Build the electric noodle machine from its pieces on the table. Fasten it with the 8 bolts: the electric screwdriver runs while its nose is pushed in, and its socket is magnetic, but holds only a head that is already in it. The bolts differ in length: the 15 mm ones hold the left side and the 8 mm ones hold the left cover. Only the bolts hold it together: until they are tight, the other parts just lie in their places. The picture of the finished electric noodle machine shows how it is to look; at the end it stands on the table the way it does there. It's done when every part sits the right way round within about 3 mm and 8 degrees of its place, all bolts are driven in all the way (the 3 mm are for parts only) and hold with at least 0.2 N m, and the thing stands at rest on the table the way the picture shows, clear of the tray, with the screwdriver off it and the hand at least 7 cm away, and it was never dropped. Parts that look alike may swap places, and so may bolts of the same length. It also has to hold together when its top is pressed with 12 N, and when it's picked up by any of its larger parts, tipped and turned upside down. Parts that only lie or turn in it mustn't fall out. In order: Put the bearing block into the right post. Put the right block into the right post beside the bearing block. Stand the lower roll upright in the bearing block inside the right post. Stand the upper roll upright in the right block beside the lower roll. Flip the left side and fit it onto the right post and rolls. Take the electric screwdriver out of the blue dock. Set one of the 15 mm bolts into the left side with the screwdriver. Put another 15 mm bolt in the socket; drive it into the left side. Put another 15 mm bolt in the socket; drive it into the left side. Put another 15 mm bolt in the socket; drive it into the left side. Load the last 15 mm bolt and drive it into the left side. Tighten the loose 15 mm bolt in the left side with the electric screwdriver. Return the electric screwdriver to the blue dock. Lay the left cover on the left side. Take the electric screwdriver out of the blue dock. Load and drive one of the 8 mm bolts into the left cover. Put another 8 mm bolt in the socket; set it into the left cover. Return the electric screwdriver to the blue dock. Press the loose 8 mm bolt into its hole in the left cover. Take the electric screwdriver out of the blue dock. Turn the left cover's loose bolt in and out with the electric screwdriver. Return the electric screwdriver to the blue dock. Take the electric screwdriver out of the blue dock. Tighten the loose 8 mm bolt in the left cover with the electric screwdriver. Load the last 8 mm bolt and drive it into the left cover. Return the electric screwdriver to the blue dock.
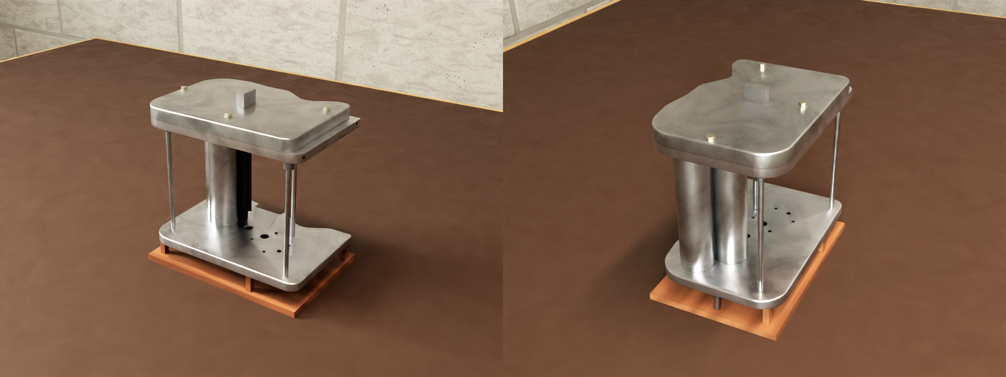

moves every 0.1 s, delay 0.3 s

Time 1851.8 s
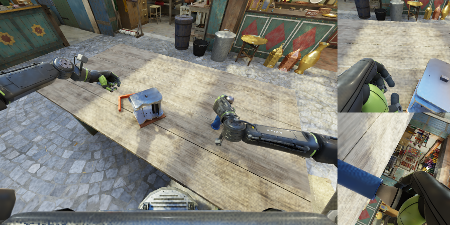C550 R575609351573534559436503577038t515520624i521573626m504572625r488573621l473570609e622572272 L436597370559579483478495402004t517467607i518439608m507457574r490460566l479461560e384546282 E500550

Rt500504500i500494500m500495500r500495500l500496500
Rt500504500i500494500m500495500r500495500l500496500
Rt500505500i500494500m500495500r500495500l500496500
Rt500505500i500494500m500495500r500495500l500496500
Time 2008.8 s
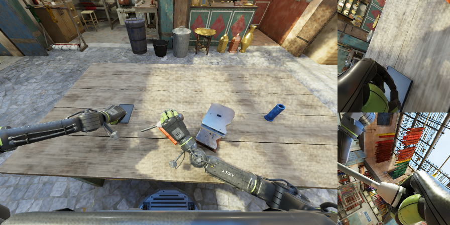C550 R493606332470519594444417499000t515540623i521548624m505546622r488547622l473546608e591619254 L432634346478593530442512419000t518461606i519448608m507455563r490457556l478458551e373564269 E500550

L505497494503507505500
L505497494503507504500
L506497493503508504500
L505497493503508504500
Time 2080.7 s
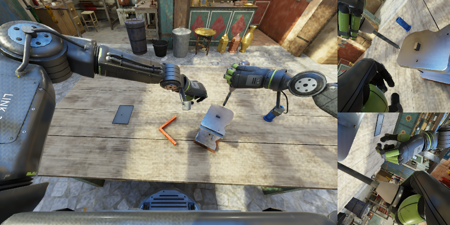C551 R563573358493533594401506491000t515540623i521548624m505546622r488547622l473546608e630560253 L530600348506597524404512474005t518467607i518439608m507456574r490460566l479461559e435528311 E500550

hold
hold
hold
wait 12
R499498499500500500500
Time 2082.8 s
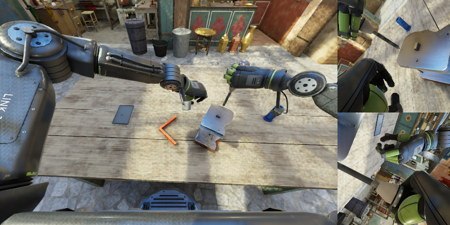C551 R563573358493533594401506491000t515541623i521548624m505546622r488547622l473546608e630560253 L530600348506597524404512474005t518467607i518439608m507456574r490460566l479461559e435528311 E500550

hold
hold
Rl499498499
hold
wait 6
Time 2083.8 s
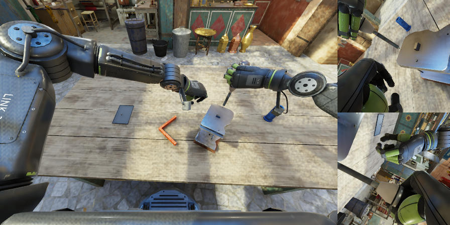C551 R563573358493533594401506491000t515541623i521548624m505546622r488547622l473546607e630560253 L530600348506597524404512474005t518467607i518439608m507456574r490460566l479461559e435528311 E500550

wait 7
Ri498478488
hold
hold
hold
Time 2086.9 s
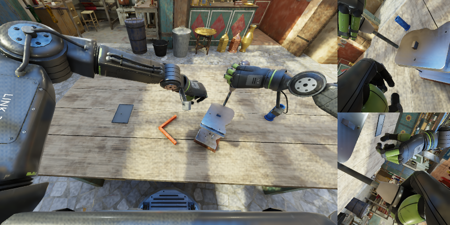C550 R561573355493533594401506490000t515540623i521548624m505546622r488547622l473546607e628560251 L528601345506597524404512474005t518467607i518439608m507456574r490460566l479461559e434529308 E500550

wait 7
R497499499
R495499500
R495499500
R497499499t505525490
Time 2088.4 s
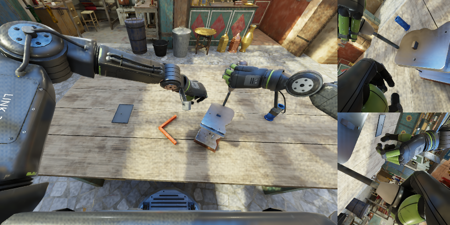C550 R560574356493533594401507490000t514540623i521547624m505546622r488547622l473546608e628560252 L528601345506597524404512474005t518467607i518439608m507456574r490460566l479461559e434529308 E500550

R501500501
R503500505
R502500505
hold
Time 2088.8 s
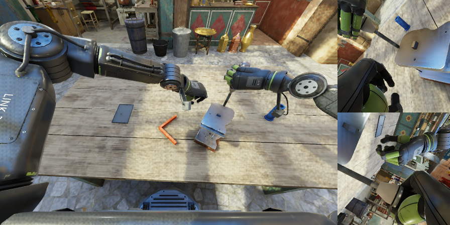C550 R561573354493533594401506490000t515540623i521547624m505546622r488547622l473546608e629559250 L528601345506597524404513474005t518467607i518439608m507456574r490460566l479461559e434529308 E500550

R498499499
R496499497
R496499496
hold
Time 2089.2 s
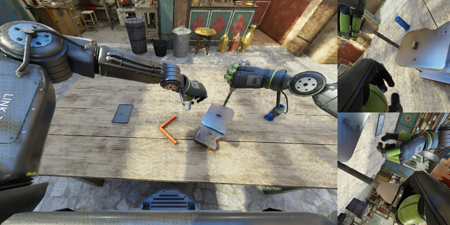C550 R562574356493534594401506490000t515540623i521547624m505545622r488547622l473546607e628560251 L528601345506597524404512474005t518467607i518439608m507456574r490460566l479461559e434529308 E500550

hold
hold
hold
hold
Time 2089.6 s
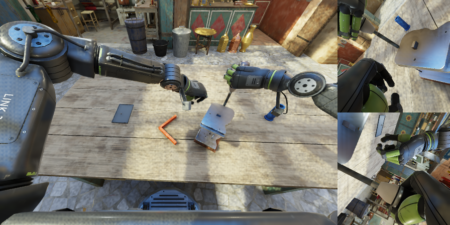C550 R561574355493533594401506490000t515540623i521547624m505545622r488547622l473546607e628560251 L528601345506597524404512474005t518467607i518439608m507456574r490460566l479461559e434529308 E500550

hold
hold
hold
hold
hold
hold
Rl498499500
hold
hold
hold
hold
hold
hold
Rl499498499
hold
hold
Rl499499500
hold
hold
hold
hold
hold
hold
hold
hold
Rl499498500
hold
hold
hold
hold
hold
hold
hold
hold
hold
Rl500498499
hold
hold
Ri498478488
Rl499499500
hold
hold
hold
hold
hold
hold
hold
Rl499499500
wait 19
Rl500498499
R499501499
R499502499
R499503499t506526489
R499503499l499499500
hold
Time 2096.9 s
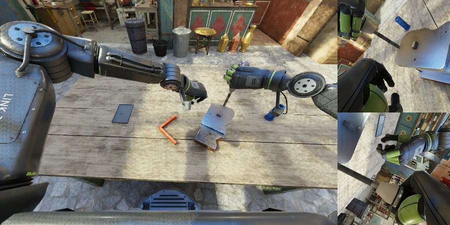C550 R561574355493533594401506490000t515540623i521548624m505545622r488547622l473546608e628560251 L528601345506597524404512474005t518467607i518439608m507456574r490460566l479461559e434529308 E500550

R499502499
hold
R499503499
hold
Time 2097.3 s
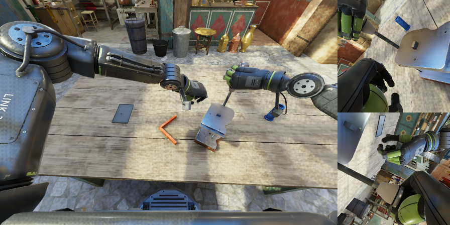C550 R562574355493533594401506490000t515540623i521548624m505545622r488547622l473546608e628560251 L528601345506597524404513474005t518467607i518439608m507456574r490460566l479461559e434529309 E500550

R499502499
hold
hold
R500502499t508526489i498478487l500502501
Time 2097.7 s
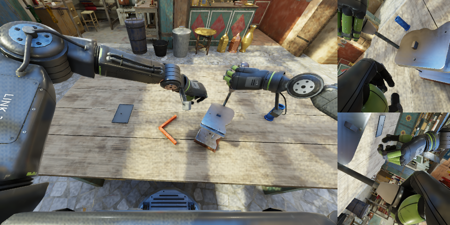C550 R561575355493533594401506490000t515540623i521547624m505545622r488547622l473546608e628560251 L528601345506597524404512474005t518467607i518439608m507456574r490460566l479461559e434529309 E500550

hold
Rl500502501
R500502499
hold
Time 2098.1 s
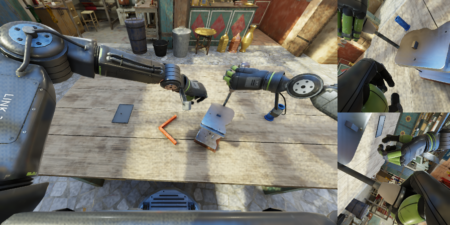C550 R561575355492533594401506489000t514540623i521547624m505546622r488547622l473546608e628560251 L528601345506597524404512474005t518467607i518439608m507456574r490460566l479461559e434529308 E500550

R499501499
hold
hold
R499501499
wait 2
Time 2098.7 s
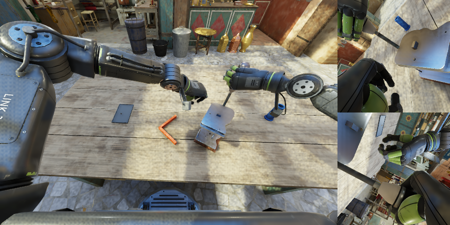C550 R562575356493533594401506490000t515540623i521547624m505546622r488547622l473548609e628560251 L528601345506597524404513474005t518467607i518439608m507456574r490460566l479461559e434529308 E500550

hold
R499502499499500499500
R499502498498500499500
hold
R499502498
R499502498498500500500
R499502497
R499502497498500500500
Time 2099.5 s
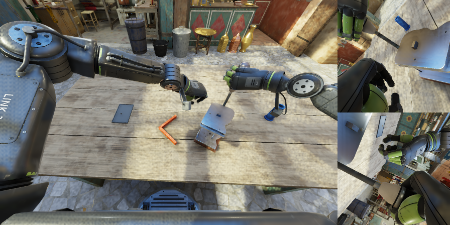C550 R562575356493534594401506490000t515540623i521547624m505546622r488547622l473548609e628560251 L528601345506597524404513474005t518467607i518439608m507456574r490460566l479461559e434529308 E500550

R499503497
R499503497497500499500
R499503496
hold
R499503497
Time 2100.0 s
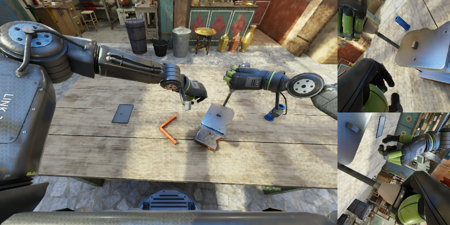C550 R562575355493535594401506490000t515540623i521547624m505546622r488547622l473548609e628560251 L528601345506597524404512474005t518467607i518439608m507456574r490460566l479461559e434529308 E500550

hold
hold
R499503497
hold
R499504497
hold
R498504497t508526488
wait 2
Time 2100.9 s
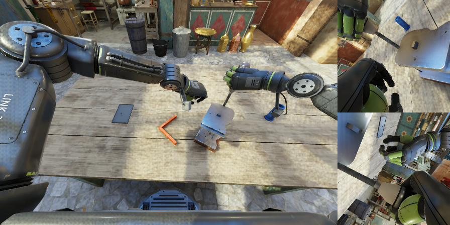C550 R562575355493535593401506490000t515540623i521547624m505546622r488547622l473548609e628560251 L528601345506597524404513474005t518467607i518439608m507456574r490460566l479461559e434529308 E500550

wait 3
R499502498498500500500
R499500499499500500500
R499498499500500500500
R498498499501500500500
R498498499
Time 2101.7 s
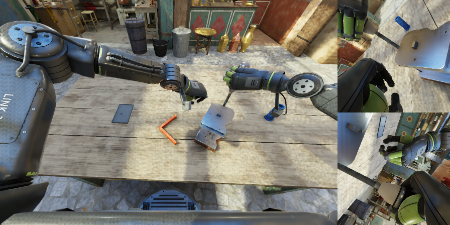C550 R562575355493535593401506490000t515540623i521547624m505546622r488547622l472548609e628560251 L528601345506597524404512474005t518467607i518439608m507456574r490460566l479461559e434529308 E500550

hold
hold
hold
R499500498
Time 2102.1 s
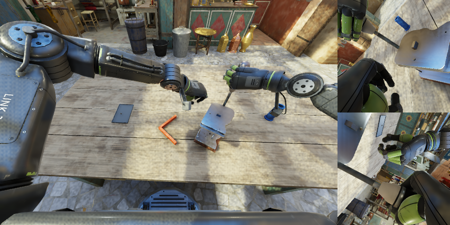C550 R562574356493533594401506490000t515540623i521547624m505546622r488547622l472548609e628560251 L528601345506597524404512474005t518467607i518439608m507456574r490460566l479461559e434529308 E500550

hold
hold
hold
hold
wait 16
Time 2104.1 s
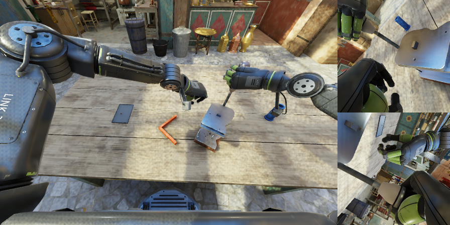C550 R562574356493533594401506490000t515540623i521547624m505546622r488547622l472548609e628560251 L528601345506597524404512474005t518467607i518439608m507456574r490460566l479461559e434529308 E500550

hold
hold
hold
hold
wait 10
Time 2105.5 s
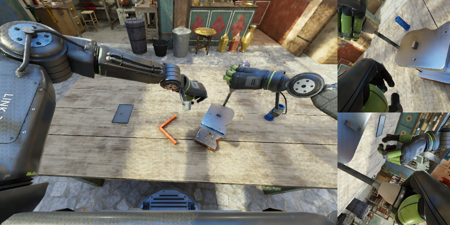C550 R562574356493533594401506490000t515540623i521547624m505546622r488547622l472548609e628560251 L528601345506597524404512474005t518467607i518439608m507456574r490460566l479461559e434529308 E500550

hold
hold
hold
hold
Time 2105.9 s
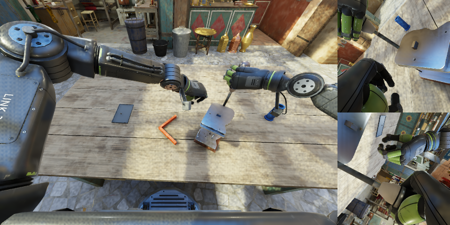C550 R562574356493533594401506490000t515540623i521547624m505546622r488547622l472548609e628560251 L528601345506597524404512474005t518467607i518439608m507456574r490460566l479461559e434529308 E500550

hold
hold
hold
hold
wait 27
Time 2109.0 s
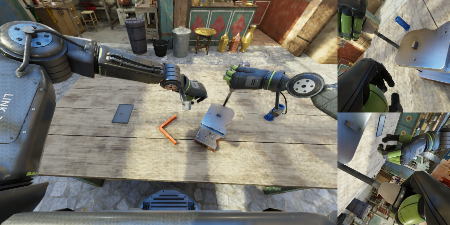C550 R562574356493533594401506490000t515540623i521547624m505546622r488547622l472548609e628560251 L528601345506597524404512474005t518467607i518439608m507456574r490460566l479461559e434529308 E500550

hold
R499499499
R499498499
R499497499
R499496499
R499494499
R499492498
R499490498
R498486497
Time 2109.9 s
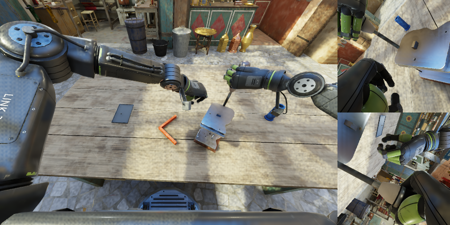C550 R562574356493534594401506490000t515540623i521547624m505546622r488547622l473548609e628560251 L528601345506597524404512474005t518467607i518439608m507456574r490460566l479461559e434529308 E500550

R498486497m500498499
Rt504531484i498484492
hold
Rt504529485
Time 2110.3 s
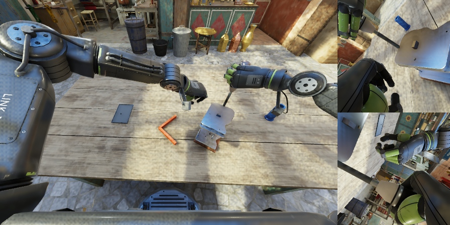C550 R562570359492532594401506490000t516540623i521547624m505545622r488547622l473548609e630558254 L529599348506597524404512474005t518467607i518439608m507456574r490460566l479461559e435527311 E500550

Rt504526487i497480491
Ri497480490
Ri497478489
Ri497478489
hold
Rt504525488i498478489
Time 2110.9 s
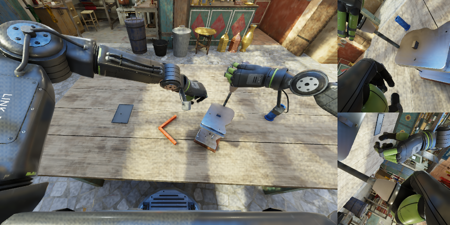C550 R562570359492532595401506490000t516543622i521550626m504546622r488547622l473548609e630558254 L529599348506597524404512474005t518467607i518439608m507456574r490460566l479461559e435527311 E500550

hold
Ri497478489
hold
hold
hold
hold
hold
Ri497477488
hold
hold
hold
hold
Rt505524488
hold
hold
hold
Rt505524489
hold
Ri497477488
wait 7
Ri497476487
hold
Rt505524489
hold
hold
hold
hold
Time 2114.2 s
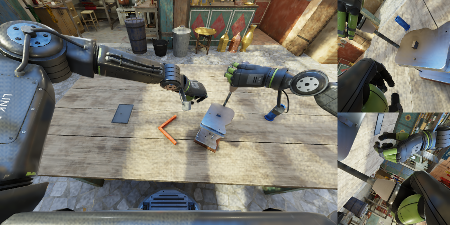C550 R563570359492532595401506490000t516543622i521549625m504546622r488547622l473548609e630558254 L529599348506597524404512474005t518467607i518439608m507456574r490460566l479461559e435527311 E500550

hold
hold
hold
hold
hold
hold
Rt505524489
Ri497476487
hold
hold
Ri497475486
hold
hold
hold
hold
Rt506523489
hold
hold
hold
Rt506523490
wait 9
Ri497475486
hold
hold
hold
hold
hold
hold
hold
Ri497474485
hold
hold
hold
hold
hold
hold
Rt506523490
hold
hold
hold
hold
hold
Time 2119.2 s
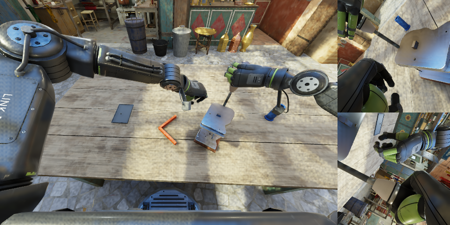C550 R563570359492532595401506490000t516542623i521549625m504545622r488547622l473548609e630558254 L529599348506597524404512474005t518467607i518439608m507456574r490460566l479461559e435527311 E500550

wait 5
R499496498
R499498498
R499499498
R499500497
R500501497
R500502498
